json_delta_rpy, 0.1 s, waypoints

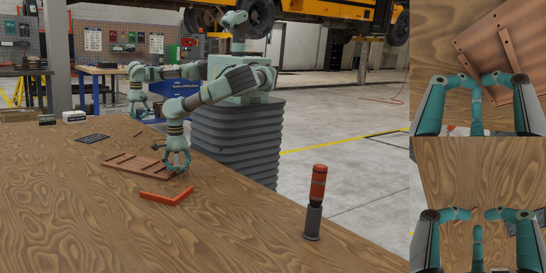R 409 -304 109, 0 1 -100, 91 -42 0, 28, tips 0 -22 132, 19 11 132, -19 11 132. L 469 228 13, -3 9 -100, 49 -87 -9, 5, tips 0 15 132, 7 -6 130, -6 -6 131. Base. Camera 1091 1311 502, -54 -80 -27, -83 55 4

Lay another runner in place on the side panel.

{"right": {"position": {"x": -0.1, "y": 0.4, "z": 0.2}, "rotation": {"roll": 0.5, "pitch": -0.3, "yaw": 0.1}, "thumb": {"thumb_x": 0.0, "thumb_y": -0.5, "thumb_z": 0.3}, "index": {"index_x": 0.2, "index_y": 0.1, "index_z": 0.1}, "middle": {"middle_x": -0.1, "middle_y": -0.3, "middle_z": 0.5}}, "left": {"position": {"x": 0.1, "y": 0.1, "z": -1.5}, "grip": 0.00, "thumb": {"thumb_x": 0.0, "thumb_y": -7.1, "thumb_z": -4.5}, "index": {"index_x": -4.8, "index_y": 5.1, "index_z": -4.8}, "middle": {"middle_x": 5.9, "middle_y": 6.7, "middle_z": -5.8}}, "base": {"forward": 0.1, "left": 0.4, "turn_left": 0.0}}
